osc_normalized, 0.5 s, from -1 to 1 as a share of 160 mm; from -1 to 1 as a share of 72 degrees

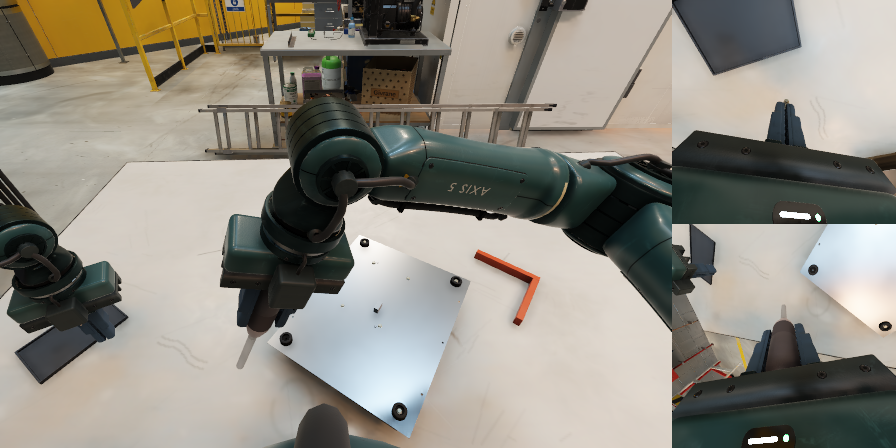R 313 71 229, -1 38 -93, 18 -91 -37, 30. L 393 360 74, 1 0 -100, 44 -90 1, 2. Base. Camera 114 -3 528, 76 -3 -65, -3 -100 0

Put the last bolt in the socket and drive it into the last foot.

[0.019, 0.110, -0.051, 0.022, -0.001, 0.000, 0.98, -0.137, -0.149, 0.027, -0.003, -0.065, -0.443, 1.00, 0.000, 0.000, 0.000]
